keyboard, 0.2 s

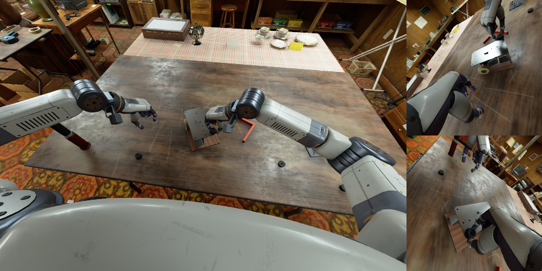R 45 499 355, 0 100 0, -84 0 55, 10, tips 14 30 124, 15 66 125, 6 45 63, -10 43 56, -22 42 51. L -232 467 367, 0 100 0, -74 0 -67, 28, tips 15 -17 124, 15 -76 125, 6 -43 74, -10 -40 66, -21 -39 60. Base. Head 8 57. Camera 620, 0 84 54, 100 0 0

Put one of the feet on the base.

R> a1 f3 s1 x10 L> x1
